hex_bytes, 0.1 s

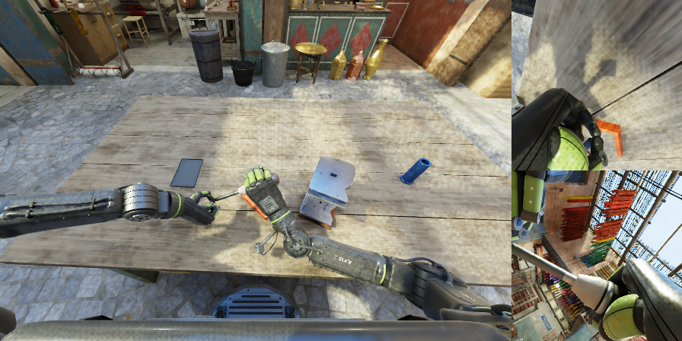R -14 421 339, -25 14 96, -55 -84 -2, 0, tips 15 42 123, 21 49 125, 4 43 122, -12 47 121, -27 46 108. L -127 496 299, 46 36 81, -36 -76 54, 0, tips 18 -39 106, 19 -51 108, 7 -45 63, -10 -43 56, -22 -41 51. Base. Head 0 50. Camera 583, 0 77 64, 100 0 0

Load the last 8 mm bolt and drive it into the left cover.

800800800800800800FFF80080080080080080080080080080080080080080080080080780B800800800FFF800800800800800800800800800800800800800800800800800800800800
